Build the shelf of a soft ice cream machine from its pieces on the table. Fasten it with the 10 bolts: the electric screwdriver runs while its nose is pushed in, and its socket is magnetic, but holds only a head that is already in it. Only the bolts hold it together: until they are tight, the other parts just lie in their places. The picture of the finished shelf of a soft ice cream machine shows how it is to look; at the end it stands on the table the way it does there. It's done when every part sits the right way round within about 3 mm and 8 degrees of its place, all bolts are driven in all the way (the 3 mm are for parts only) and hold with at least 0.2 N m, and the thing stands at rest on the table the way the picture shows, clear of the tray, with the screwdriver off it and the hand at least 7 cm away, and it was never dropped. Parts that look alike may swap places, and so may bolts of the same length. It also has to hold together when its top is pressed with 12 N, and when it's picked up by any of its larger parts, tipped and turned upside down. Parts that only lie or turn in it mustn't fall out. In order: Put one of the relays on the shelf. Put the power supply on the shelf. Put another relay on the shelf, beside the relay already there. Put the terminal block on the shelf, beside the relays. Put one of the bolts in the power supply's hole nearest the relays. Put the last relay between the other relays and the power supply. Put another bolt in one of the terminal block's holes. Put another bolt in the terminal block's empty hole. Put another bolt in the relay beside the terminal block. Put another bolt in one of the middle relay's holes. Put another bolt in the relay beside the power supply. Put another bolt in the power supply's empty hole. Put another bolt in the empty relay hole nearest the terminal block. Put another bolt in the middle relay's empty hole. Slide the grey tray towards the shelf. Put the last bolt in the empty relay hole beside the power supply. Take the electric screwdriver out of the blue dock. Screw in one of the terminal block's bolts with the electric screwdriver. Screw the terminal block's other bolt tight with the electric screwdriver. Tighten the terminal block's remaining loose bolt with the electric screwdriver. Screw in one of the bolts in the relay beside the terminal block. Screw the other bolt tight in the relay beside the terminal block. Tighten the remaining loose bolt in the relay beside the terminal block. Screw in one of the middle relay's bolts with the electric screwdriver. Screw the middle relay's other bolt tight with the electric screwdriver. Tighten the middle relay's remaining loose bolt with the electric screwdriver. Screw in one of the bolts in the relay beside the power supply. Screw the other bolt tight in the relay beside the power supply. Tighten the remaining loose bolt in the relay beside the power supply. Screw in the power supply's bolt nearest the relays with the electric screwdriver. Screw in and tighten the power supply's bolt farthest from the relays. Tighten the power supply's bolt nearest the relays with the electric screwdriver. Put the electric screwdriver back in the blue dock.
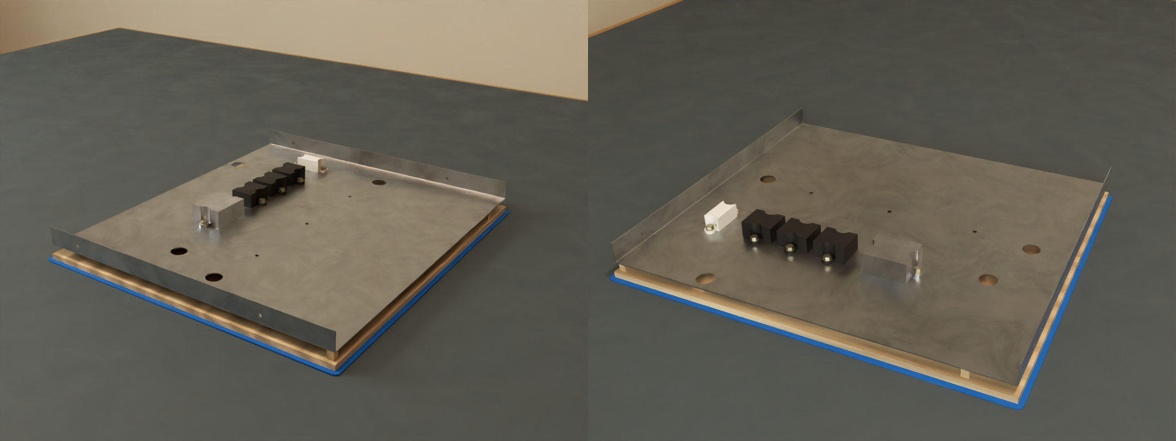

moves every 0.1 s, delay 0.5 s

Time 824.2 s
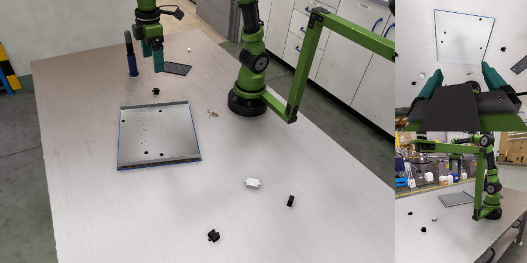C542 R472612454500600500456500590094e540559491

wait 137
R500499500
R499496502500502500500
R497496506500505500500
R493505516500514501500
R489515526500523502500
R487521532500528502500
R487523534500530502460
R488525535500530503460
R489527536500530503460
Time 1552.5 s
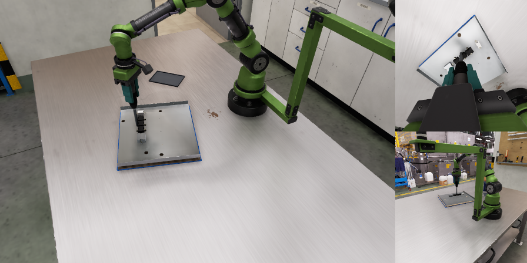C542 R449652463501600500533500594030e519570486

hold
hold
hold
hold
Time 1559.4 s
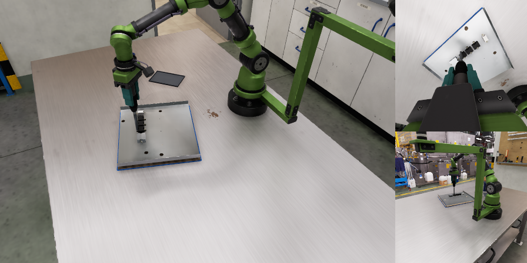C542 R450650455500600499533501594030e520570484

R500506500
R500508500
R500507500
hold
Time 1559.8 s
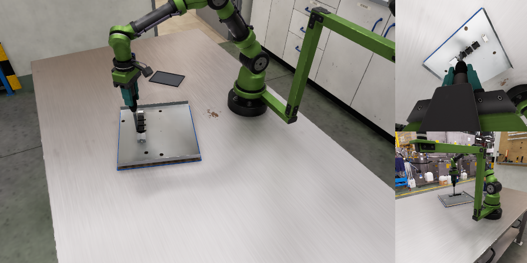C542 R450650455501600500533500594030e519570483

hold
hold
hold
hold
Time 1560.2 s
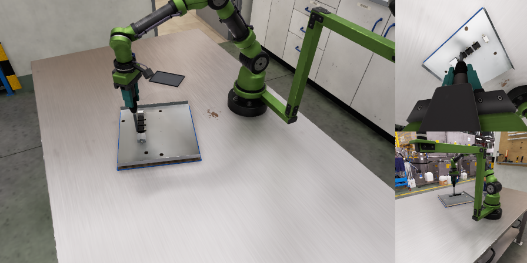C542 R450651455500600500533500594030e519570483

hold
hold
hold
hold
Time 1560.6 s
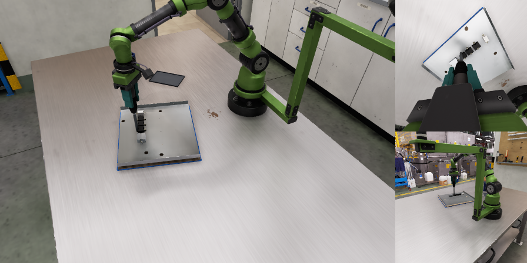C542 R450651455500600500533500594030e519570483

hold
hold
hold
hold
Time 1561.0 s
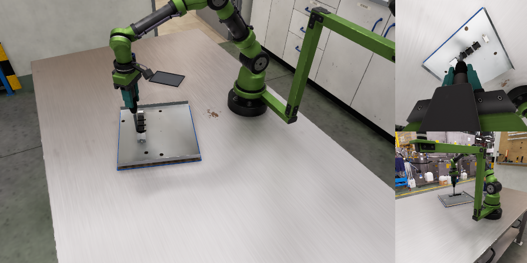C542 R450651455500600500533500594030e519570483

hold
R500502500
R500498500
R501493500
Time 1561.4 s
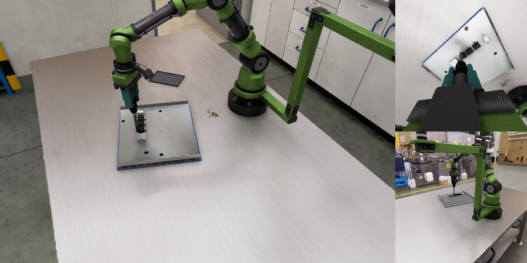C542 R450652455500600500533500594030e518571483

R502488501
R507484501
R517491503
R520498504
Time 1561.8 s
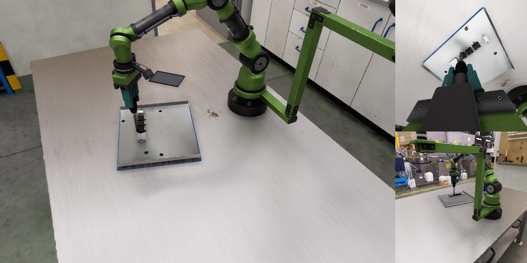C542 R450651455500600500533500594030e519570483

R513504502
R506506500
hold
hold
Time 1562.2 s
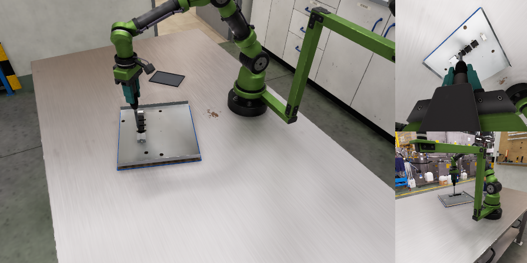C542 R452647456500600500533500594030e521569484

hold
hold
hold
hold
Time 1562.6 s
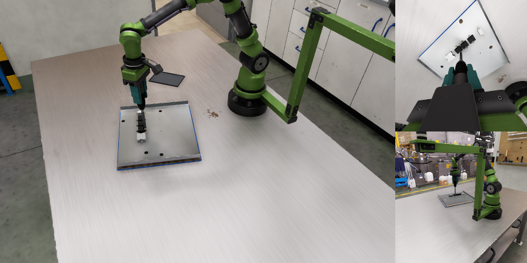C542 R457649456500600500533500594030e525566485

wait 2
R500500500
R500502500
R500504500
R500503501
R499501501
R498501501
R498501500
R498501500
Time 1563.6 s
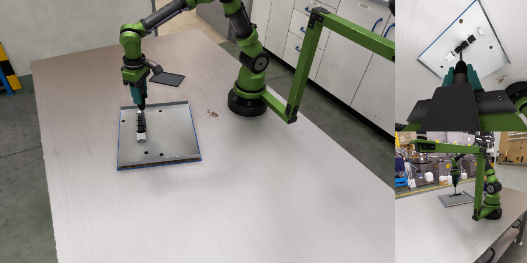C542 R457649456500600500533500594030e525566485

R499500499
R500500498
R501500498
R502500498
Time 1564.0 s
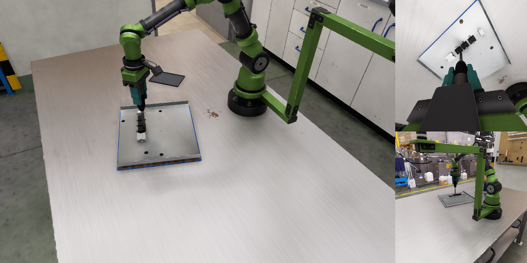C542 R457650456500600499533501594030e524566485

R502500499
R501500501
hold
R500502501
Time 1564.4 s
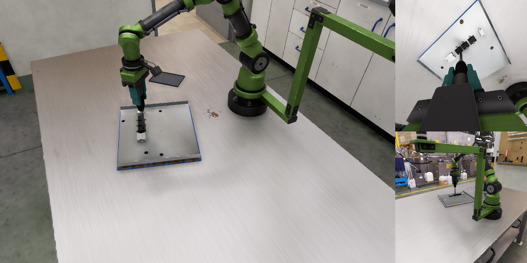C542 R457650456501600500533500594030e524567485

R500504501
R500507501
R500509501
R501508500
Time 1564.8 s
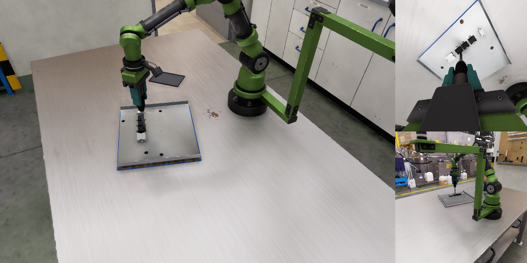C542 R457650456500600500533500594030e525566485

hold
R500505500
hold
hold
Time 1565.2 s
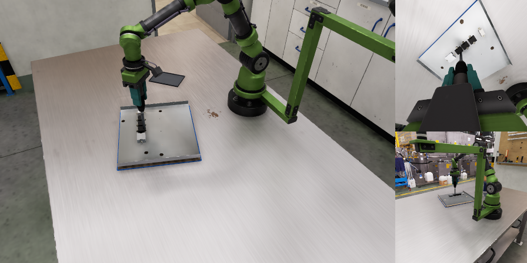C542 R457650456500600500533500594030e524567485

hold
hold
hold
hold
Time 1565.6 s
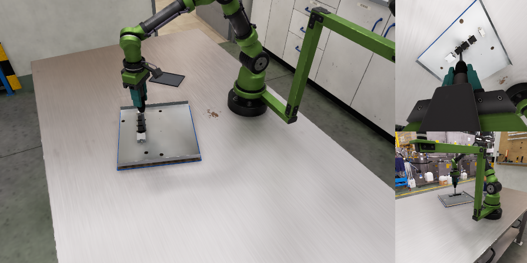C542 R457651456500600500533500594030e524567485

hold
hold
hold
hold
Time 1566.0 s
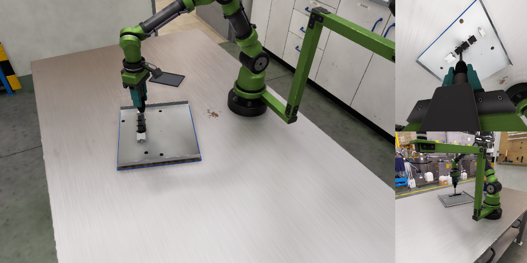C542 R457651456500600500533500594030e524567485

hold
hold
R500505500
hold
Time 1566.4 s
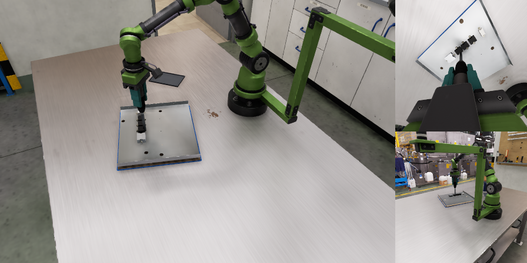C542 R457652456500600500533500594030e524567485

R500505500
hold
hold
hold
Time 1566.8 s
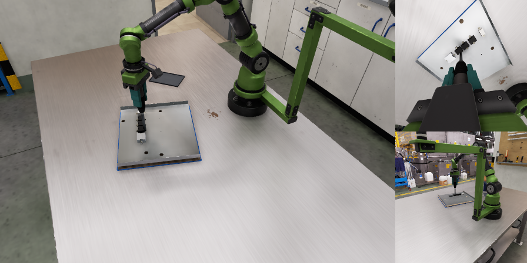C542 R457652456500600500533500594030e524567485

hold
R500505500
hold
hold
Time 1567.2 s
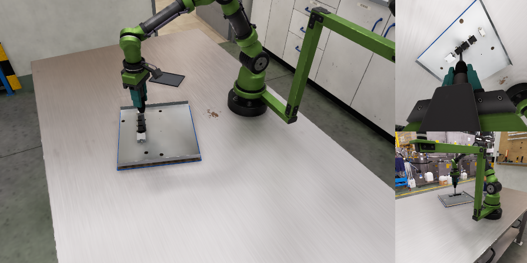C542 R457652456500600500533500594030e524567485

hold
R500505500
hold
hold
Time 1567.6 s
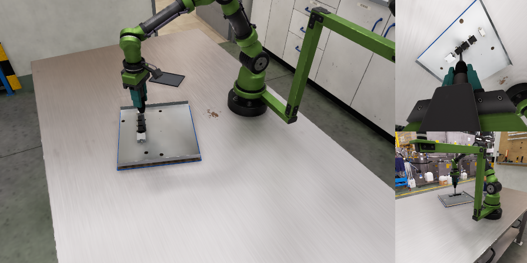C542 R457652456500600500533500594030e524567485

hold
hold
hold
hold
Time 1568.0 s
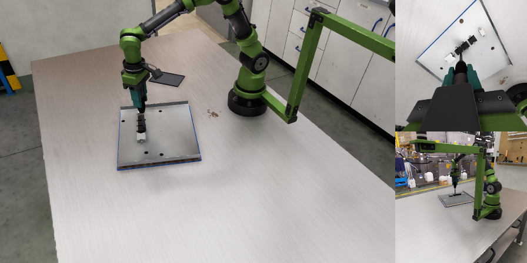C542 R457652456500600500533500594030e524567485

hold
hold
hold
hold
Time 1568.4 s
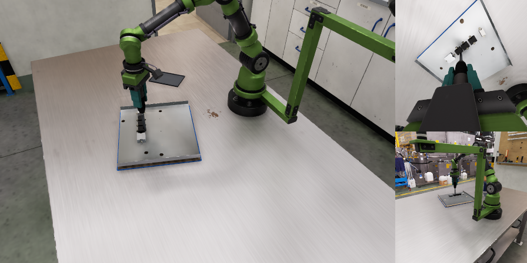C542 R457652456500600500532500595030e524567485

R500503500
R500498500
R499493500
R499488500
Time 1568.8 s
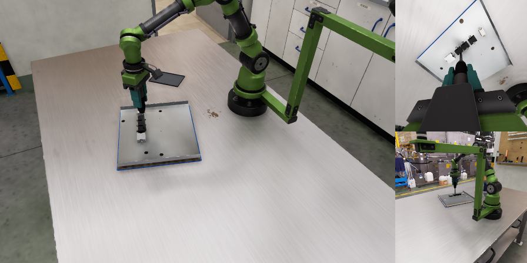C542 R457652456500600500533500594030e524567485

R494482499
R484488497
R479498496
R486505497
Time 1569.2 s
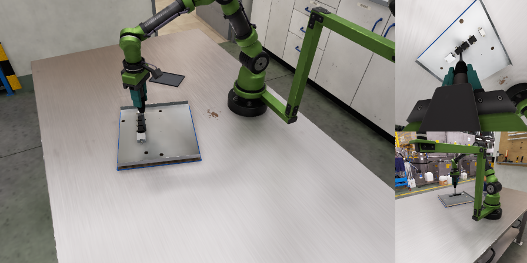C542 R457652456500600500533500594030e524567485

R494506499
R498503500
hold
hold
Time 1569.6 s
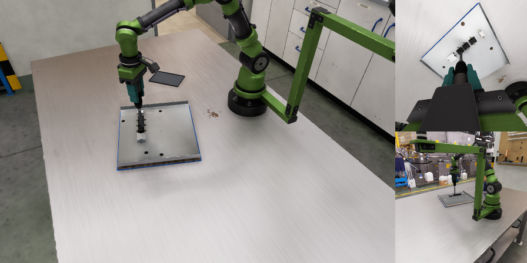C542 R454646456500600500533500594030e523568484

hold
hold
hold
hold
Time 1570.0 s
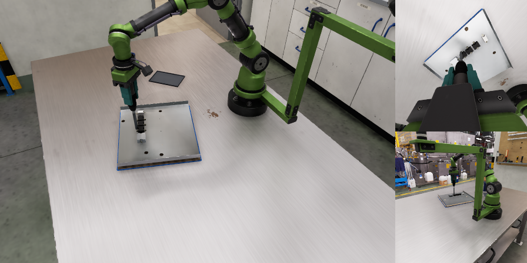C542 R450649455500600500533500594030e519570483

hold
R500500500
R500502500
R500503501
R501504501
R501504500
R500506500
R500509500
R500509500
hold
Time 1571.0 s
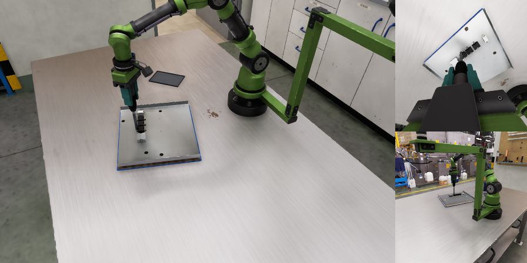C542 R450649455500600500533500594030e519570483

hold
hold
hold
R500505501
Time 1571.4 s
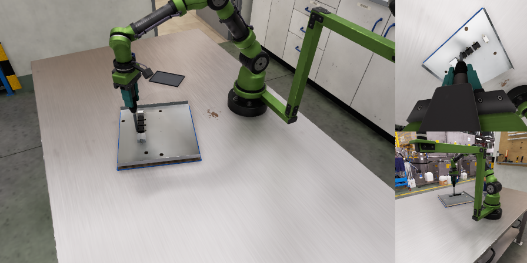C542 R450651455500600500533500594030e519571483

hold
hold
hold
R500505500
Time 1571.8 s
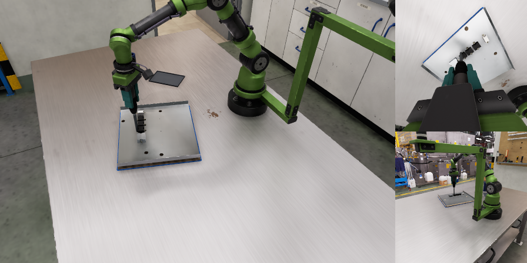C542 R450652455501600500533500594030e518571483

hold
hold
hold
R500505501
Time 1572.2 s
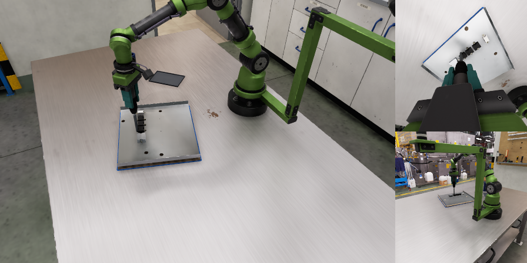C542 R450652455501600500533500594030e518571483

hold
hold
hold
hold
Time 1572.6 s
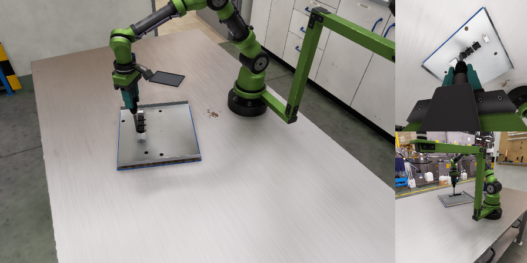C542 R450652455500600500533500594030e518571483

hold
R500505500500500500500
R500503500
R500498500
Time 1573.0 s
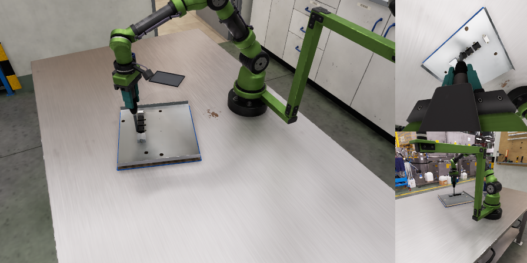C542 R450652455500600500532500595030e518571483

R500492500
R501486500
R503481497
R509488488
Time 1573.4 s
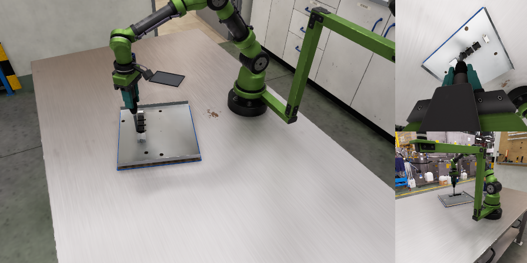C542 R450652455501600500533500594030e518571483

R513498483
R509505488
R503508496
R501505499
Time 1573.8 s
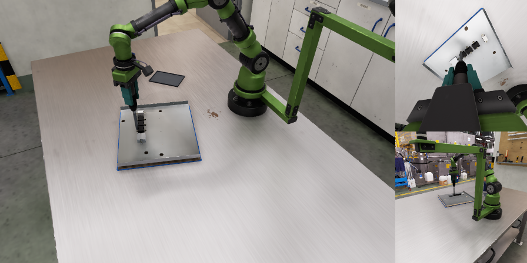C542 R450648455500600500533500594030e519570483

hold
hold
hold
hold
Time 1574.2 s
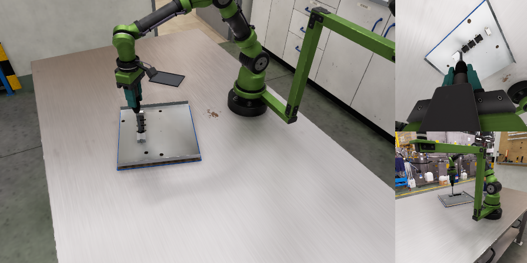C542 R454648450500600500533500594030e522569482

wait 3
R500500500
R500502500
R500504501
R500503500
R499501499
R499501499
R500501498
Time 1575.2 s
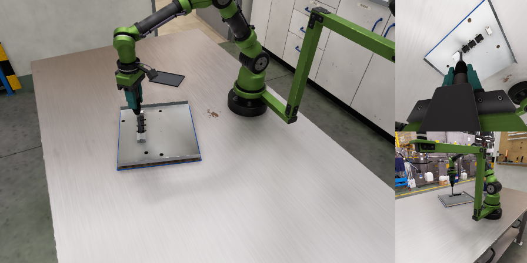C542 R454649450500600500533500594030e521569482

R501501498
R502501498
R502501499
R503501500
